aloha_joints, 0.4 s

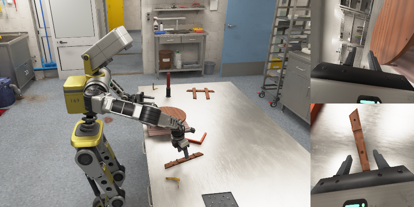R joints 89 35 -124 90 77 -43 42, 504 -174 54, 24 10 -97, 37 -93 0, 63. L joints -49 73 -3 110 -113 -40 -101, 384 363 150, 95 -30 -4, -4 2 -100, 36. Torso joints 442. Base. Camera 228 -1348 926, 9 90 -42, 99 -11 -1
[-0.850, 1.267, -0.051, 1.916, -1.971, -0.705, -1.761, 0.33, 1.548, 0.610, -2.159, 1.570, 1.335, -0.758, 0.730, 0.57, 0.442, 0.000, 0.000, 0.000]

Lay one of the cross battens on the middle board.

[-0.850, 1.267, -0.051, 1.916, -1.971, -0.705, -1.761, 0.33, 1.514, 0.593, -2.158, 1.536, 1.322, -0.740, 0.730, 0.57, 0.442, 0.000, 0.000, 0.000]
